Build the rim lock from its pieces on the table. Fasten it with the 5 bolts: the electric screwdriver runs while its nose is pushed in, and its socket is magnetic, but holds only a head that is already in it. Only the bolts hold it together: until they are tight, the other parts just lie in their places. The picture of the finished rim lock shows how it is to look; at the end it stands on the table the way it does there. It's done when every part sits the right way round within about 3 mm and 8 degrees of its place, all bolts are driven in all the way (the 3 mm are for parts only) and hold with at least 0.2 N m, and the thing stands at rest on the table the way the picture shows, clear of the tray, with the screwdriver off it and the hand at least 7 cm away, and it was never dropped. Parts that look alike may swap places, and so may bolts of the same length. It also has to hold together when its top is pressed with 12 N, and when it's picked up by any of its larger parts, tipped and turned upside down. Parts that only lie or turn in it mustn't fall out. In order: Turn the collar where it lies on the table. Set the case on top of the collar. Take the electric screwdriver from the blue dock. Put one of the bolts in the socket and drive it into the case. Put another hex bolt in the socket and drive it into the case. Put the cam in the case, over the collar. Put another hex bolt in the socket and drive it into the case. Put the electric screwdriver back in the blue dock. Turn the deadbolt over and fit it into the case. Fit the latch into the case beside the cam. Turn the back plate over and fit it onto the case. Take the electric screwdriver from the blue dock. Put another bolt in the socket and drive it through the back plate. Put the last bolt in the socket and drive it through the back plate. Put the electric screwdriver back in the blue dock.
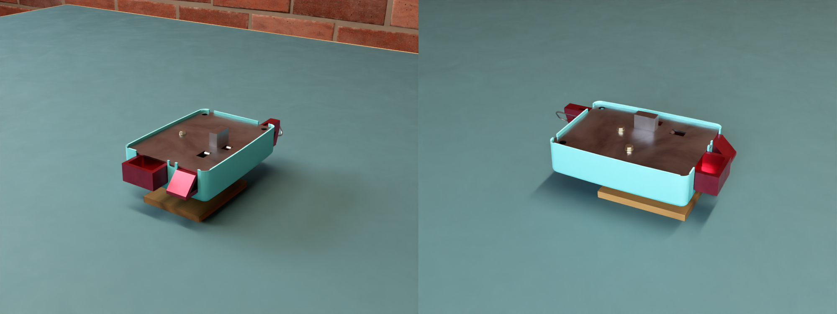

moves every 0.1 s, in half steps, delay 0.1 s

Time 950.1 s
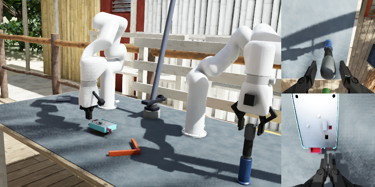C513 R438615594502600501437502423002e463495678 L595580477497600500576502435056e624511580

R501518499 L500448500
R500508500 L501470501
R500506500 L500486500
hold
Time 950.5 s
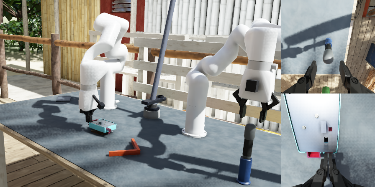C513 R438618594503600502437503423002e465497674 L595571477498600500576502435056e621509581

R503506500
R503508500
hold
R504506501
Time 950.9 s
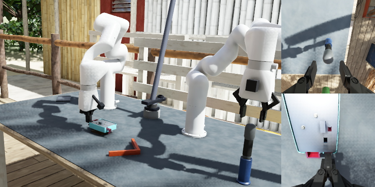C513 R438619594503600501436503423000e465497674 L595571477498600500576502435056e621509581

hold
hold
hold
hold
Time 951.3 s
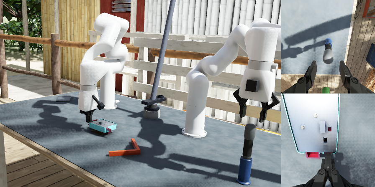C513 R438619594503600501436503423000e465497674 L595571477498600500576502435056e621509581

R503504503500498500506
R499498507
R496492510
R493480504
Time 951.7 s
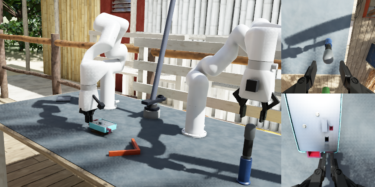C513 R437618595502600501437502422012e464496675 L595571477498600500576502435056e621509581

R497470503500500500497
R499454501
R499440501501500501538
R500428497
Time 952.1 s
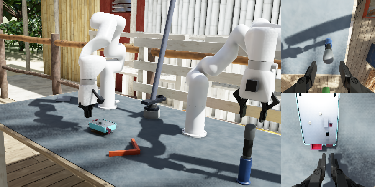C513 R437609595502600501437502422007e457493682 L595571477498600500576502435056e621509581

R501420499
R499422501
R499430501e434498539
R500450503501500499500
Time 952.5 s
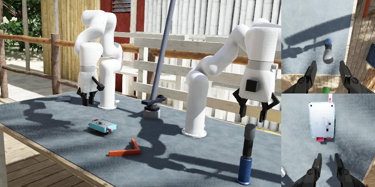C513 R437593595502600501437502422041e442491693 L595571477498600500576502435056e621509581

R499468501
R501486501
hold
hold
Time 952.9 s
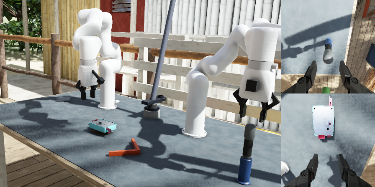C513 R437588595503600501437502422050e438491695 L595571477498600500576502435056e621509581

hold
hold
hold
hold
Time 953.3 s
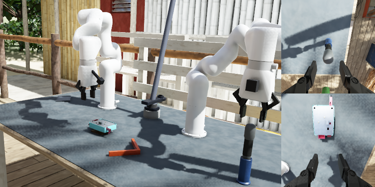C513 R437588595503600501437503422050e439491695 L595571477498600500576502435056e621509581

hold
hold
hold
hold
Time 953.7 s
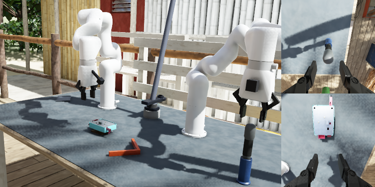C513 R437588595503600501437503422050e439491695 L595571477498600500576502435056e621509581

done
